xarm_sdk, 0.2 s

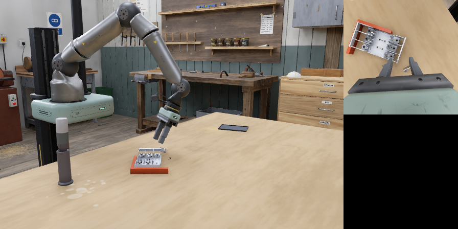R 499 112 68, -20 -39 -90, -90 44 1, 46. Base. Camera 1292 -775 430, -62 76 -22, 77 63 0
arm.set_servo_cartesian([498.9, 111.8, 67.7, 179.5, -26.0, -115.9])
arm.set_gripper_position(352)
base.move(0.0, 0.0, 0.0)

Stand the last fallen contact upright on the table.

arm.set_servo_cartesian([495.9, 140.6, 64.4, 179.9, -37.4, -104.9])
base.move(0.0, -0.1, 0.0)
